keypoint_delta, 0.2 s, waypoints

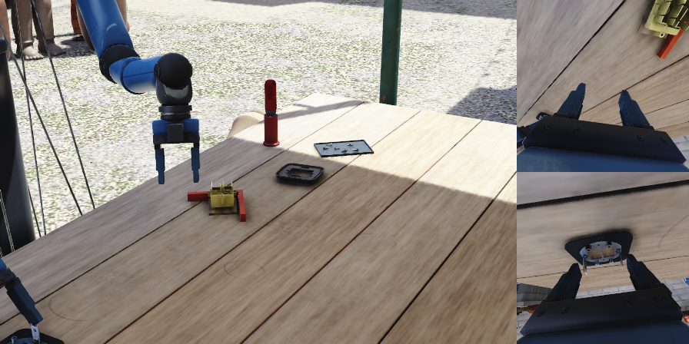R -417 700 987, 56 77 -31, 48 0 88, 82. L -180 606 1397, 2 96 -28, 100 0 6, 61. Base. Camera 740, -1 39 92, 100 2 0

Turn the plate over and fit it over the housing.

R506509497499501500500501500 L500500500 B500500500
